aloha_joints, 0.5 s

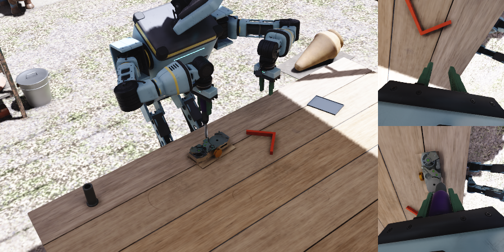R joints 128 33 -84 114 -80 97 162, 435 -112 202, -1 -1 -100, -99 -17 1, 36. L joints 119 45 -78 112 94 -101 -13, 472 198 182, 0 0 -100, -99 -16 0, 39. Torso joints 359. Base. Camera 1668 -934 1288, -68 40 -62, 56 82 -8
[2.085, 0.783, -1.361, 1.956, 1.637, -1.756, -0.229, 0.36, 2.236, 0.575, -1.473, 1.994, -1.395, 1.688, 2.836, 0.33, 0.359, 0.000, 0.000, 0.000]

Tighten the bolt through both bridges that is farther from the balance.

[2.085, 0.782, -1.361, 1.955, 1.637, -1.756, -0.230, 0.36, 2.228, 0.577, -1.478, 1.997, -1.405, 1.683, 2.835, 0.24, 0.359, 0.000, 0.000, 0.000]
